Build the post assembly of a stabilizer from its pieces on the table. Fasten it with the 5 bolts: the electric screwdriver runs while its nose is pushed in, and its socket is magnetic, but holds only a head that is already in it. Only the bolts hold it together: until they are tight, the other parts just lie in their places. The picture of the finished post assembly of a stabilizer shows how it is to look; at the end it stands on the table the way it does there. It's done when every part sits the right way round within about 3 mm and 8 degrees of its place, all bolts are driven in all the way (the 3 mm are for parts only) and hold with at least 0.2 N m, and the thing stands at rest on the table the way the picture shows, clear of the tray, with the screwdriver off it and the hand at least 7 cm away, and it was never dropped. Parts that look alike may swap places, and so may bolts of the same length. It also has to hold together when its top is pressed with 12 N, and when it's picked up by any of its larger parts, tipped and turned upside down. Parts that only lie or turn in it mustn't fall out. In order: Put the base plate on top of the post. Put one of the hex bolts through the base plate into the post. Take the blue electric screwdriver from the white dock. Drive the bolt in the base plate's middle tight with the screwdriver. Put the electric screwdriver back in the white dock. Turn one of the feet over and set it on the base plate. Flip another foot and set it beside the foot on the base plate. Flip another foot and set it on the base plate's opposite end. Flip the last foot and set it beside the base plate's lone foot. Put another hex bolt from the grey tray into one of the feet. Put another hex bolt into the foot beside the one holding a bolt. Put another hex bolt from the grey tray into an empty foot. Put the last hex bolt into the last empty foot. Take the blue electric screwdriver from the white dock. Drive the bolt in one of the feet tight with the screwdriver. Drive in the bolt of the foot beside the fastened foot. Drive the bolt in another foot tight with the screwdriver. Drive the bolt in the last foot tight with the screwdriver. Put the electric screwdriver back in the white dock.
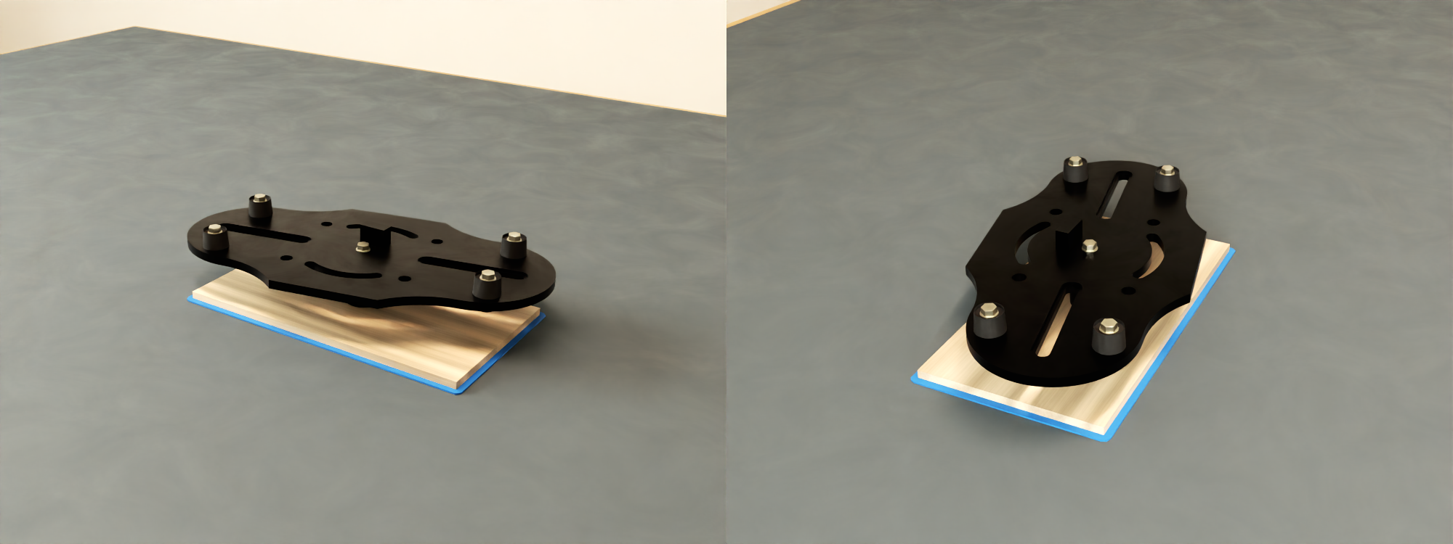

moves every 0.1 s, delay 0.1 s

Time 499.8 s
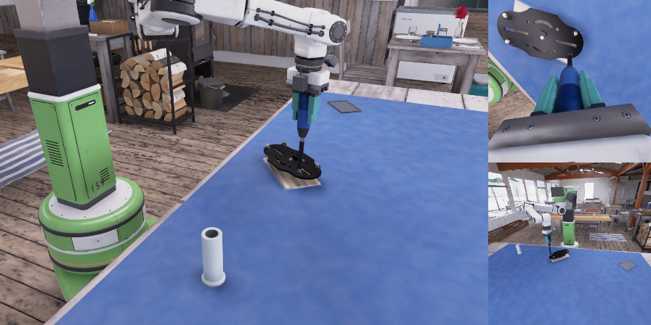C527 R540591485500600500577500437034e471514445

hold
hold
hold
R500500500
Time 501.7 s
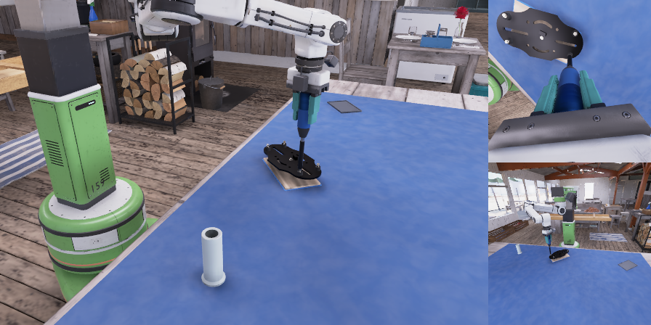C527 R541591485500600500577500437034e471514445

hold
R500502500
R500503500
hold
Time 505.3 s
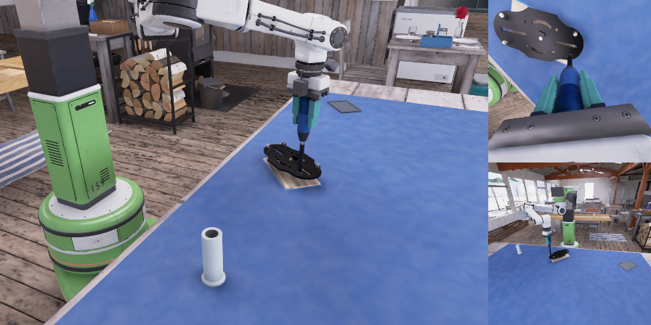C527 R541594485499600500577501437034e471516445

hold
hold
R500503500
hold
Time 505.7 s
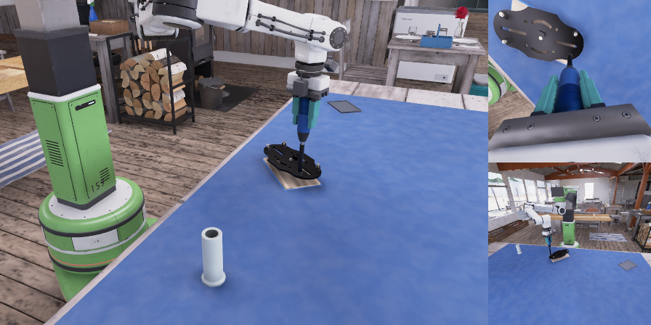C527 R541594485499600500578501437034e471516445

hold
R500503500
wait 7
Re499508498
hold
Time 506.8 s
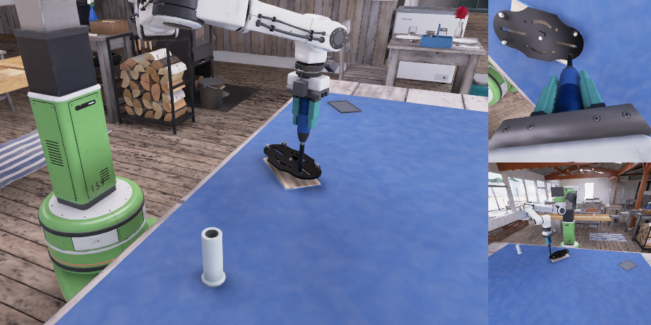C527 R541594485499600500577501437034e471516445

hold
hold
hold
hold
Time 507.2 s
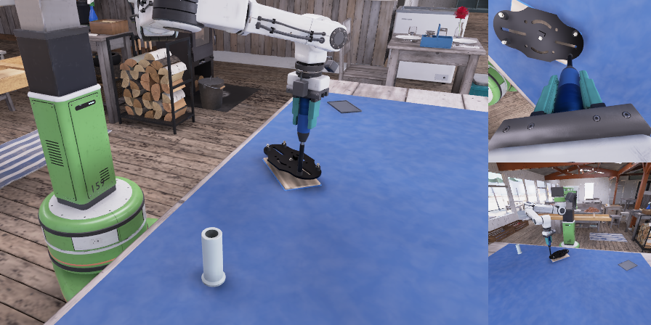C527 R541594485499600500577501437034e471517445

hold
R500503501
hold
hold
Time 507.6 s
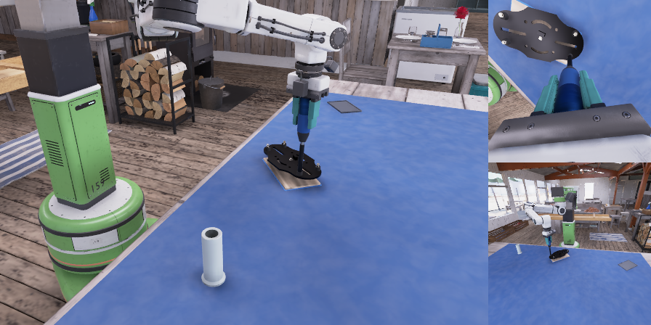C527 R541594485499600500577500437034e471517445

R500503500
hold
hold
hold
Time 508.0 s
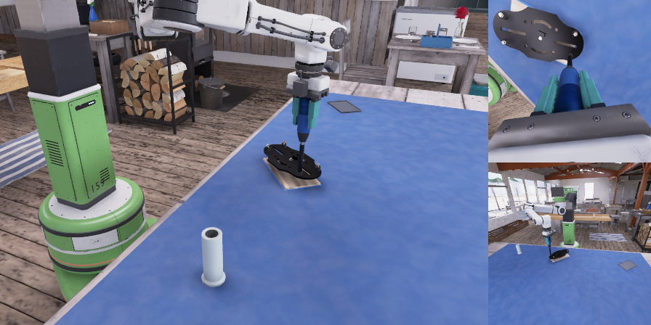C527 R541594485499600500577500437034e471517445

hold
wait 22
R500502500
R500500500
R500497501
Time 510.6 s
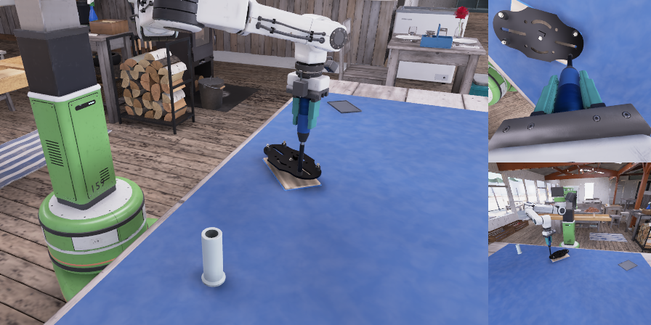C527 R541594485499600500577500437034e471517445

R500494501
R501491501
R503484502
R507480503
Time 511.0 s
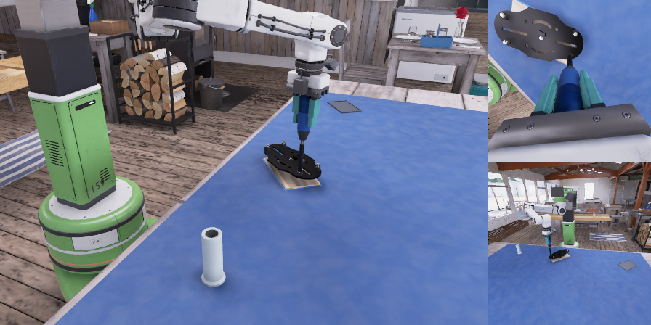C527 R541593485499600500577500437034e471516445

R513483506
R519487509
R523493511
R522499511500500499500
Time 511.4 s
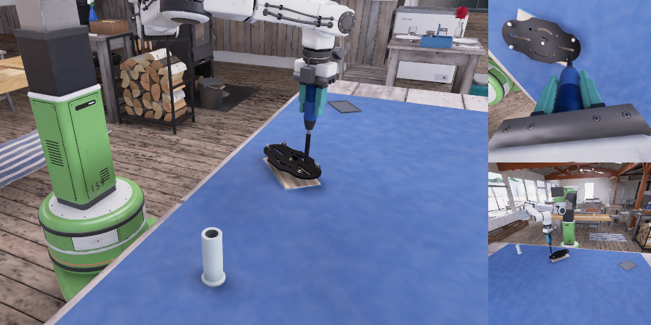C527 R547586488499600500577501437034e478513448

R517504509
R510505506
R505503502
hold
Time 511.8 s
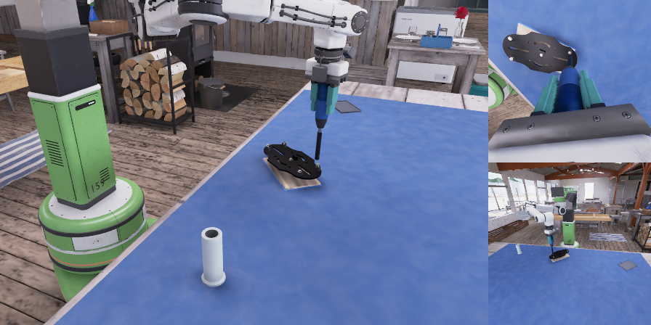C527 R553587491500600500577500437034e483515450

hold
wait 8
R500500501
R501502502
R501504503500500501500
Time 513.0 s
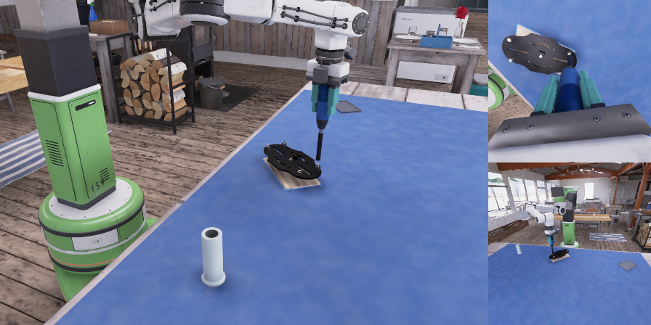C527 R554588491500600500577500437034e483515450

R501505503
R501505502
R501504501
R501502500
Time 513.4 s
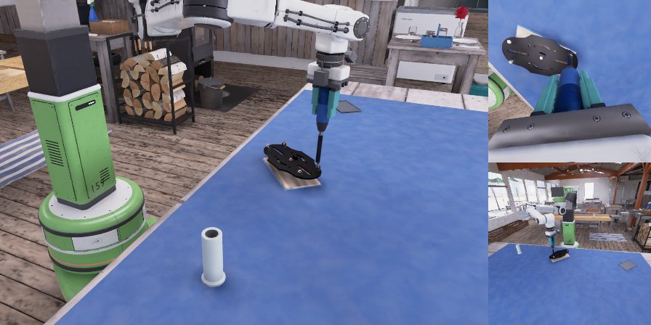C527 R554590492499600500577501437034e485517451

R500501500
hold
R500501500
hold
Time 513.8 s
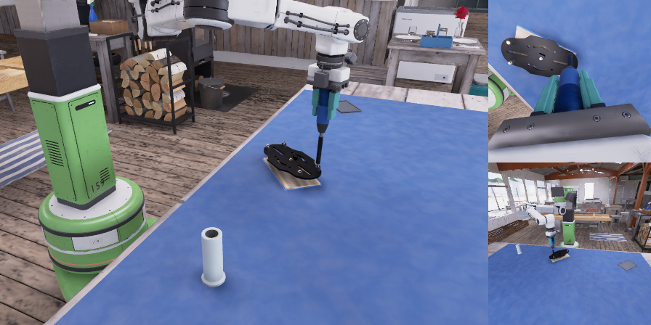C527 R554591492499600500577501437034e485517451

R500500500
R499500500
hold
R498500499
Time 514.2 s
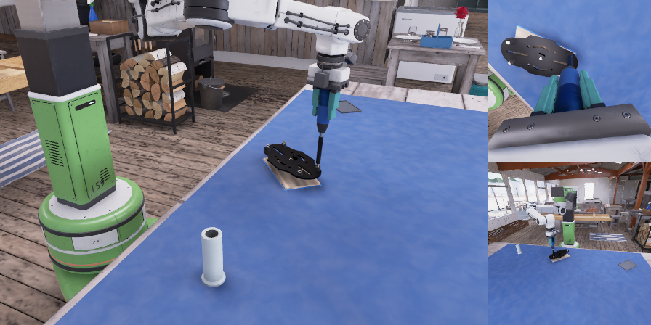C527 R554591492499600500577501437034e485517451

hold
hold
R499499500
hold
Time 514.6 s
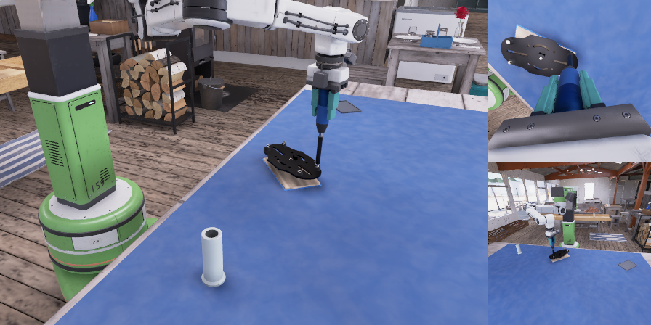C527 R554591492500600500577501437034e484517450

R499500500
hold
hold
hold
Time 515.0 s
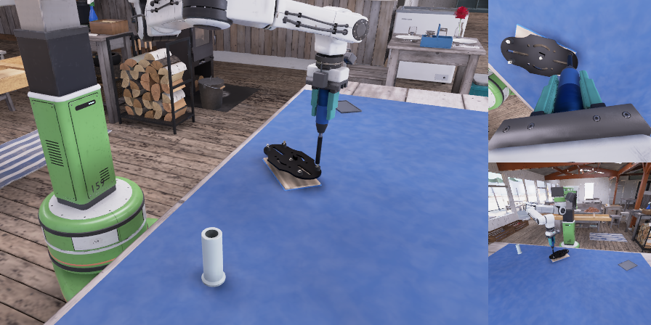C527 R554591492500600500577500437034e484517450

hold
hold
hold
hold
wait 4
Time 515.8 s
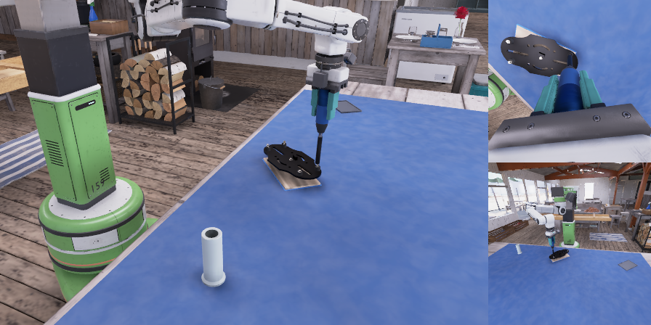C527 R554591492500600500577500437034e484517450

hold
hold
hold
hold
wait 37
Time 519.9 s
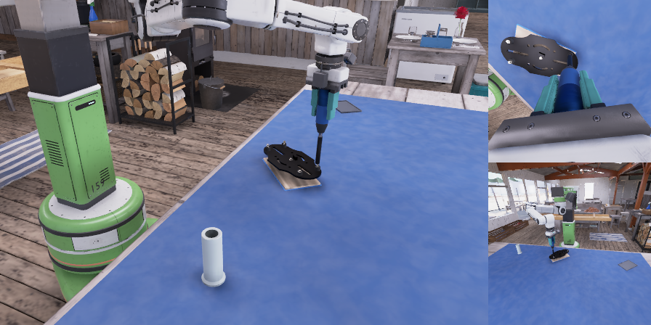C527 R554591492500600500577500437034e484517450

hold
hold
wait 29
R500499500
R500498500
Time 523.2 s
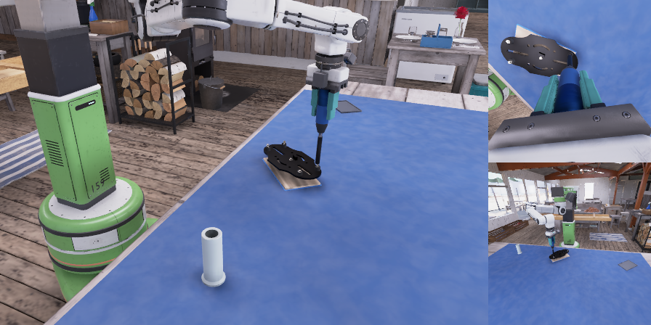C527 R554591492500600500577500437034e484517450

R500496500
R500494500
R500493500
R499494498
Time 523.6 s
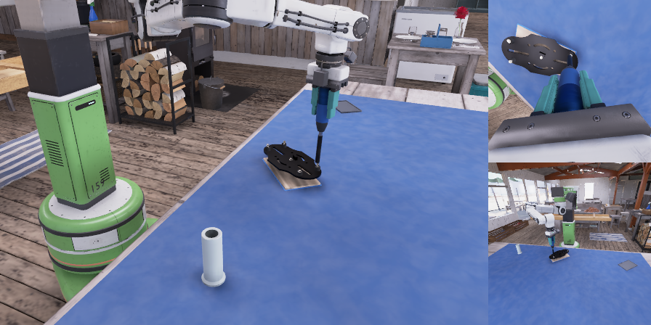C527 R554590492499600500577501437034e484516451

R498495497
R498496497
R498497498
hold
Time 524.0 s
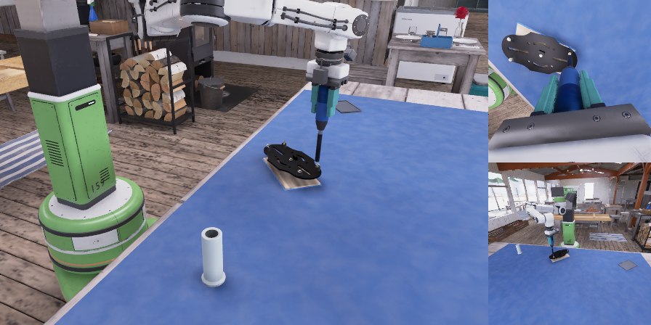C527 R553588491499600500577501437034e483516450

hold
R500498500
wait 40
R500500501
R501502502
R502503503
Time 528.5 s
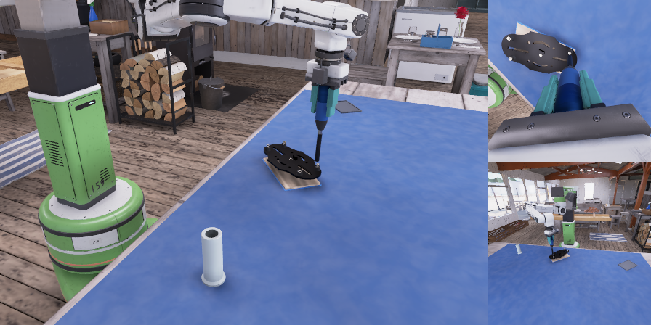C527 R553588490499600500577501437034e483515450

R502503503
R502503502
R501503501
R500502500
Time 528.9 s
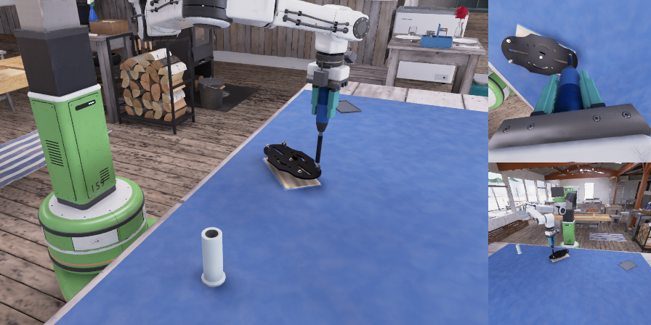C527 R554590492499600500577501437034e484517451

R500501500
R500500500
R500501500
hold
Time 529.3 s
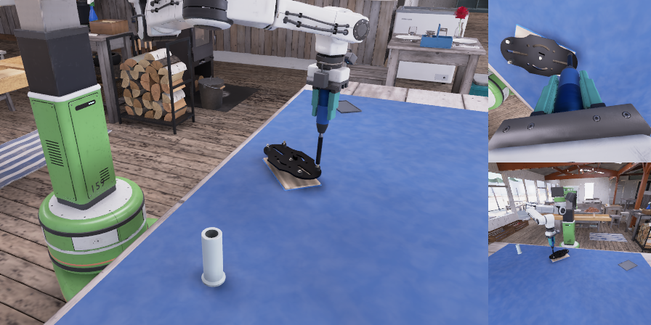C527 R554591492499600500577501437034e484517451

R499500500
hold
R500500500
R501500500
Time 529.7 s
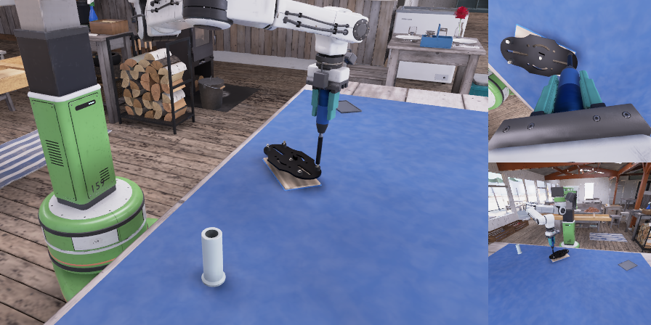C527 R554591492500600500577501437034e484517450

R502500500
hold
hold
R499499501
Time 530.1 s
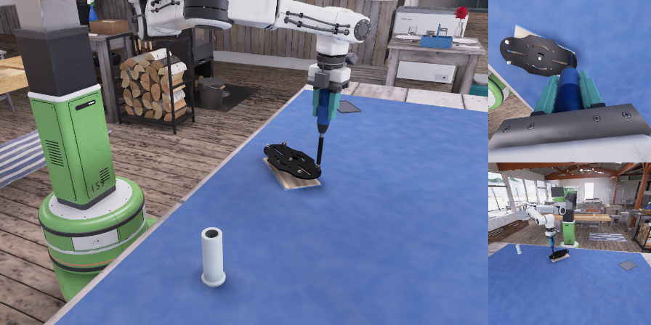C527 R555591491499600500577500437034e485517451

hold
R499499500
R498500500
R498500500
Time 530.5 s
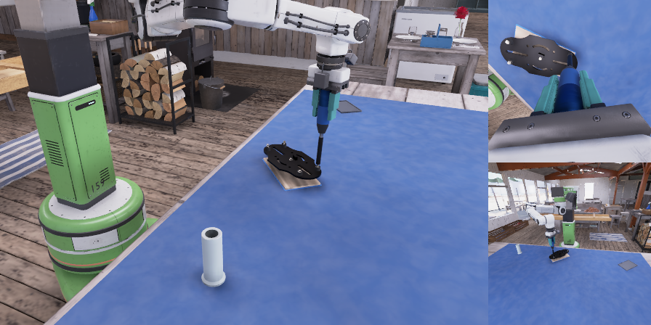C527 R554591492499600500577501437034e485517451

hold
R499500500
hold
R500500500
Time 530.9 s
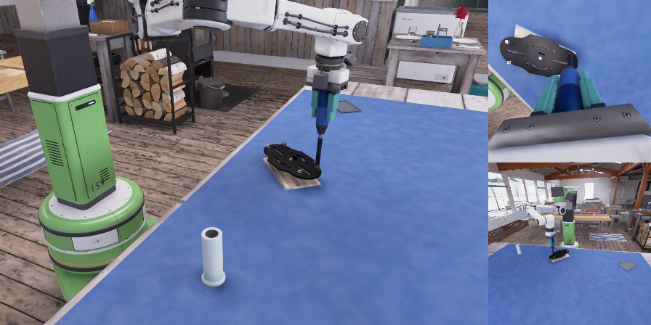C527 R554592492499600500577501437034e484517450

hold
hold
hold
hold
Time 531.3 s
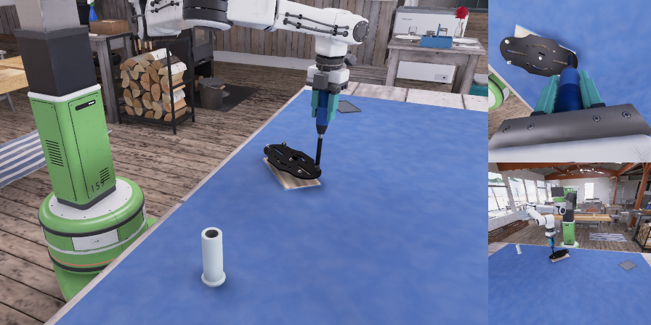C527 R554592492499600500577501437034e484517450

hold
hold
hold
hold
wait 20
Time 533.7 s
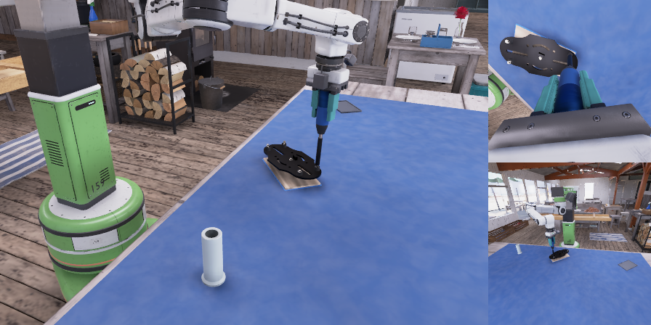C527 R554592492499600500577501437034e484517450

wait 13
R499501500
R500502500
R500503500
hold
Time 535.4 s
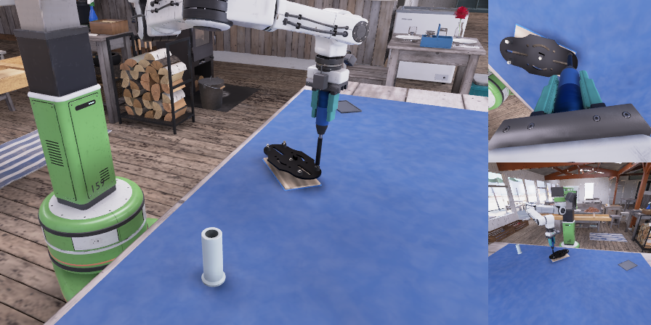C527 R554592492499600500577501437034e484518450

hold
R500503500
hold
R500503500499500499500
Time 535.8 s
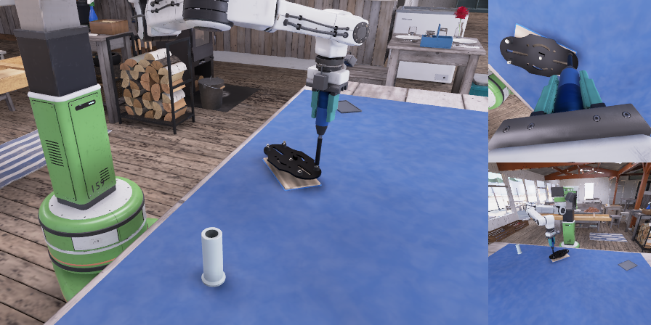C527 R554592492499600500577501437034e485518451

hold
R500503499
hold
hold
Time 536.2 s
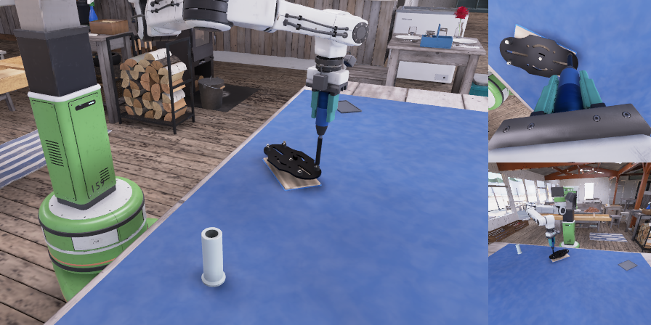C527 R554593492499600500577501437034e485518450

hold
R500503499
hold
R500504499
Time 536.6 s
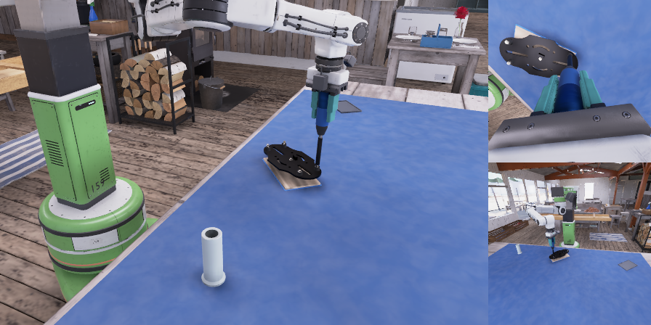C527 R554593492500600500577501437034e485518450

hold
R499503499
hold
hold
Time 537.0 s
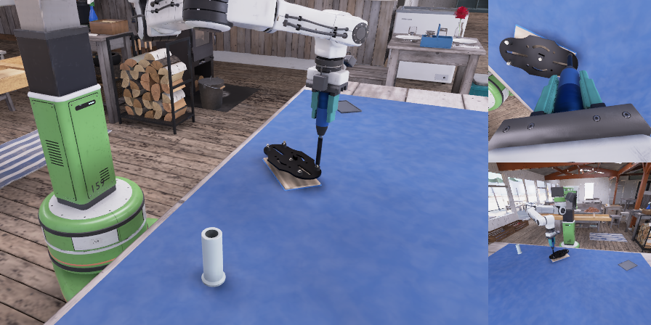C527 R554593492500600500577500437034e484518450

hold
R500504498
hold
R499503499
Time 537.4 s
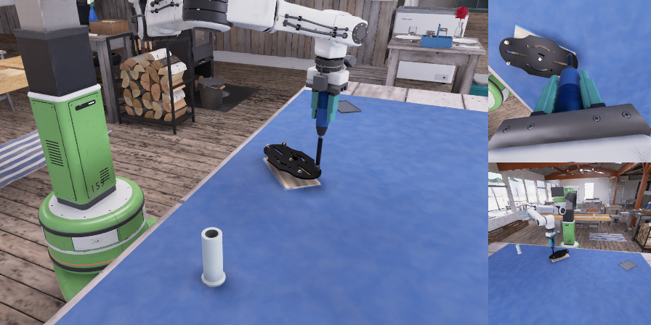C527 R554593492500600501577501437034e484518450

hold
hold
R500504499
hold
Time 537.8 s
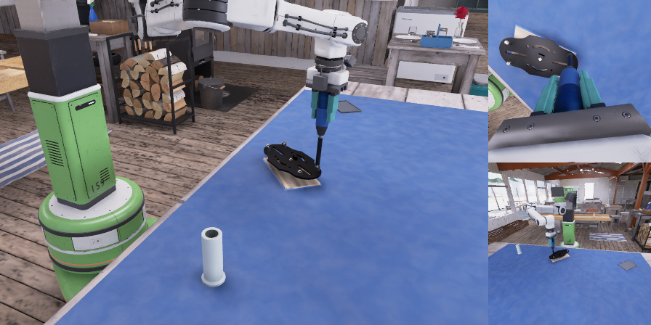C527 R554593492500600501577500437034e484518450

hold
R499503498
hold
hold
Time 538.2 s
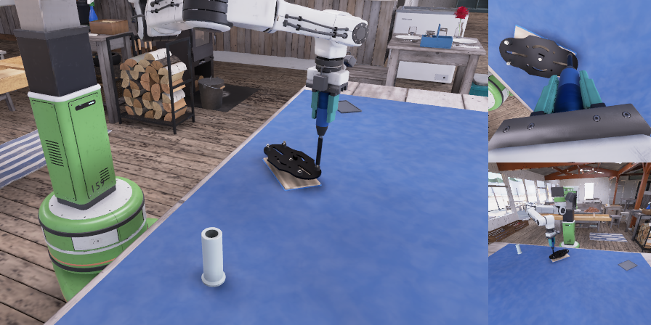C527 R554593492500600501577500437034e484518450

R499504499
hold
hold
hold
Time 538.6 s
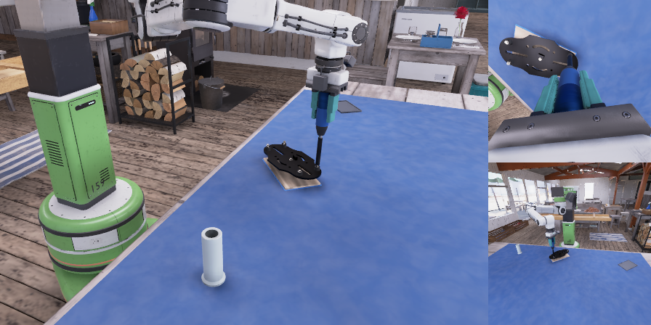C527 R554593492500600501577500437034e484518450

hold
hold
R499503499
hold
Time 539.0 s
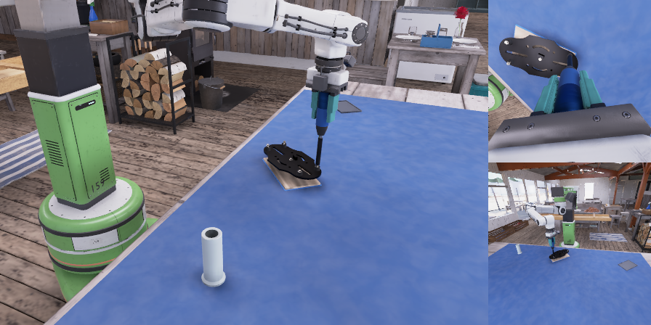C527 R554593492500600501577500437034e484518450

hold
R500504499
hold
hold
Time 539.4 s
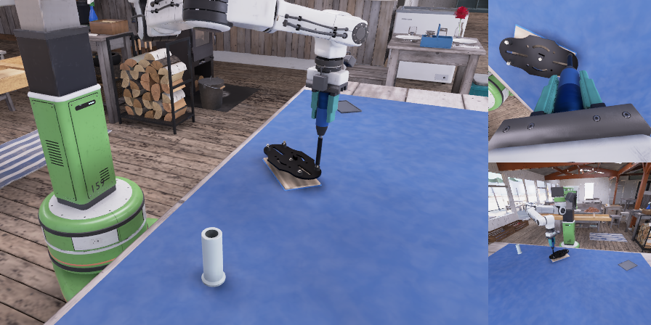C527 R554593492500600501577500437034e484518450

hold
hold
R499503498
hold
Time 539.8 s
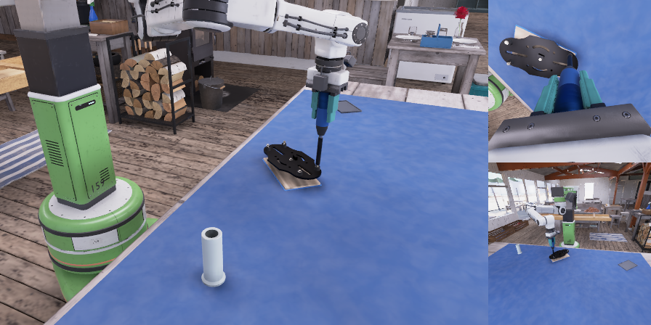C527 R554593492500600501577500437034e484518450

hold
hold
hold
hold
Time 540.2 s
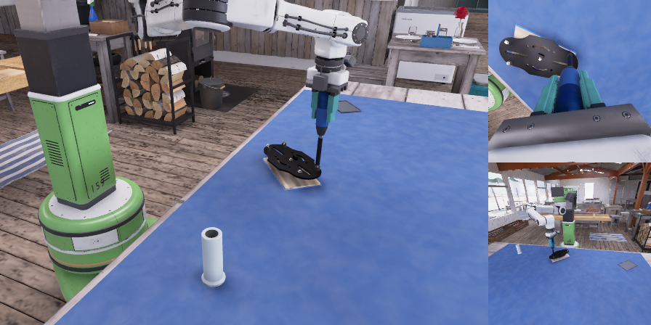C527 R554593492500600501577500437034e484518450

hold
hold
hold
hold
